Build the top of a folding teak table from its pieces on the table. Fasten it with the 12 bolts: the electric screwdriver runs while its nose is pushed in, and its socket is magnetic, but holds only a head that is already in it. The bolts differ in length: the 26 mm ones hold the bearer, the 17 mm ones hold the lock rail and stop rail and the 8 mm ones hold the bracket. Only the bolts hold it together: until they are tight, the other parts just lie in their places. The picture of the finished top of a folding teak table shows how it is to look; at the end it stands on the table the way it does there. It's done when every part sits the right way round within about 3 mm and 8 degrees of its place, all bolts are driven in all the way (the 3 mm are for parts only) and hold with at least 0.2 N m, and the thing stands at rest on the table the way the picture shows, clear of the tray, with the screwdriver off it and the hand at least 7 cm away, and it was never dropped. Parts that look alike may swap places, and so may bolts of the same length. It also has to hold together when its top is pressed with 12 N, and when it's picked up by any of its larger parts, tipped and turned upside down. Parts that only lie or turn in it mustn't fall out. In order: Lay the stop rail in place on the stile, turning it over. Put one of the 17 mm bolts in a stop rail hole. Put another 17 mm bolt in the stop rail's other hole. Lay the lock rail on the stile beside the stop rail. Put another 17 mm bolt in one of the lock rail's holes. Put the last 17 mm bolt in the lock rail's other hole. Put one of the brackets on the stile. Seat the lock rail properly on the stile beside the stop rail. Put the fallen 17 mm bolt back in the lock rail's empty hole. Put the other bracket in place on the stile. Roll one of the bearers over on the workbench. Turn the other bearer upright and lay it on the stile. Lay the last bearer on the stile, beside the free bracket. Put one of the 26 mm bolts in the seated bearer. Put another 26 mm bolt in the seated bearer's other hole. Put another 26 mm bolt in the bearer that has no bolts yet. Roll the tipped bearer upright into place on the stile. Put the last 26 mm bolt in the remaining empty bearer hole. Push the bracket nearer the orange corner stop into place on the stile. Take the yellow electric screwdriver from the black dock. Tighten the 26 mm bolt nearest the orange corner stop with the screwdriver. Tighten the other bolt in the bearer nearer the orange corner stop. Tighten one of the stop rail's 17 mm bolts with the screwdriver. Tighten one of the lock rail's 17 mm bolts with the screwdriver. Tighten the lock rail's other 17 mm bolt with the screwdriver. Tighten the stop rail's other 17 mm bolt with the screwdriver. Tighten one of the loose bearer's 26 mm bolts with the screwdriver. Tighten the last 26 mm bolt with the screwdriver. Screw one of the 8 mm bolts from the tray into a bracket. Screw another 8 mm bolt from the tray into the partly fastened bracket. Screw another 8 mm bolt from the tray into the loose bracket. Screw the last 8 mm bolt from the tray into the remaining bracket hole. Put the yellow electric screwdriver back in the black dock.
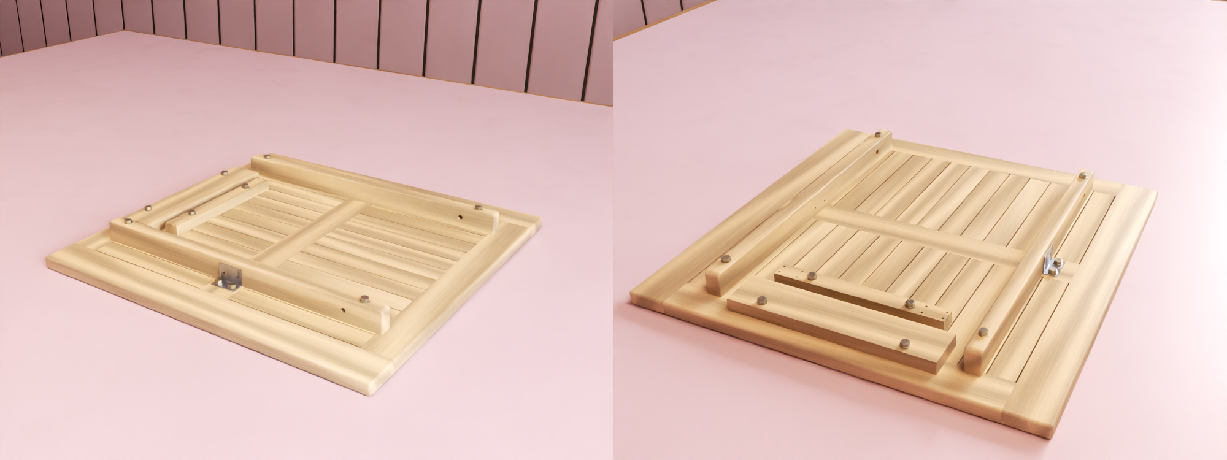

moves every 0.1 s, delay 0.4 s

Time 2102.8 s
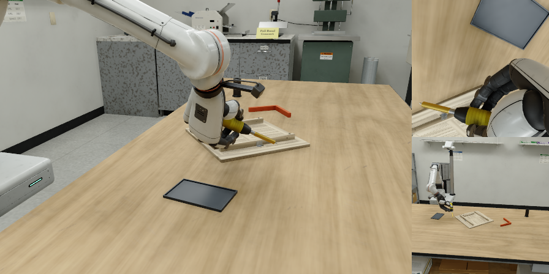C520 R516571465549530582453588495024t521545676i534591678m509589678r485561579l469559572e401482430

R508493516507509513500
R508493515507509513500
R508494515507509513500
R508493515507508513500
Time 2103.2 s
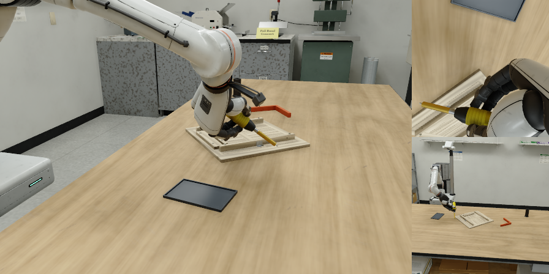C520 R519569471555531577439579511024t521545676i534591678m509589678r485561579l469559572e405485432

R509493515507508513500
R509494515506508514500
R509493516506508514500
R509493516506507514500
